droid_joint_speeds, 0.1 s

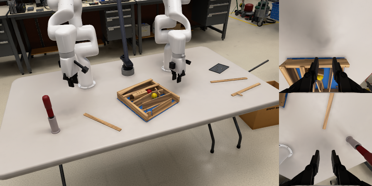R joints -3 -23 -10 139 -5 64 -61, 403 -420 230, 0 -1 -100, 77 -63 0, 31. L joints 14 -10 4 148 2 43 123, 404 214 117, -1 0 -100, 96 27 -1, 35. Camera 1566 -414 833, -81 26 -53, 33 94 -4

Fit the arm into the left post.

[0.00, 0.00, 0.00, 0.00, 0.00, 0.00, 0.00, 0.65, -0.27, 0.21, -0.32, -0.23, -0.08, 0.01, -0.52, 0.60]
